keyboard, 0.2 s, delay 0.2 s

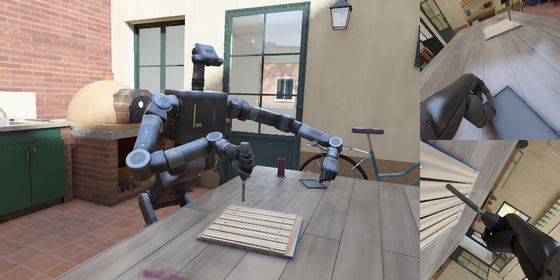R 127 255 1046, -2 22 -97, 99 11 1, 0, tips 35 64 102, 19 37 69, 5 35 70, -9 31 65, -22 30 62. L 559 412 1512, -30 95 3, 24 5 97, 0, tips 18 -39 106, 19 -52 108, 6 -45 63, -10 -43 56, -22 -42 51. Base. Camera 1198, 0 14 99, 100 -3 0

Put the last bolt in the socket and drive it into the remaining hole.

R> d32 f6 w7 i7 q1 l2 index 1 0 0 L> a27 r8 s31 i5 q9 j7
